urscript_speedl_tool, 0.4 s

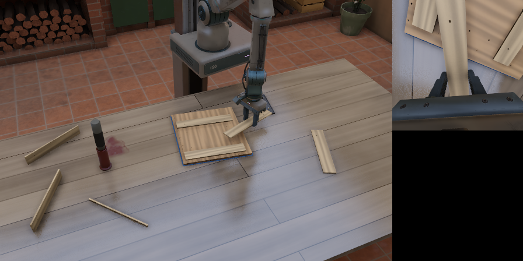R 226 1036 1228, 0 100 0, -64 0 77, 42. Base. Camera 1097, 0 66 75, 100 0 0

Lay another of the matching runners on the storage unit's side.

speedl(in_tool([0.219, 0.100, 0.008, 0.00, 0.02, 0.68]), a=5)
rq_move(179)
set_base([0.000, 0.000, 0.000])
